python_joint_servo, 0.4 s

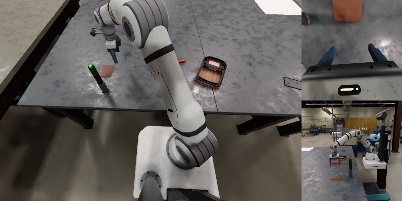R joints -37 43 73 -1 64 123, 581 388 133, 1 -1 -100, 100 7 1, 90. Torso joints 405. Base. Camera -12 153 658, 48 2 -88, 4 -100 0
arm.servo_j([-0.644, 0.744, 1.279, -0.012, 1.110, 2.154])
arm.gripper.move(0.090)
torso.move(0.405)
base.move(0.000, 0.000, 0.000)

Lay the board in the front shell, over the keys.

arm.servo_j([-0.742, 0.914, 1.081, -0.005, 1.141, 2.351])
arm.gripper.move(0.110)
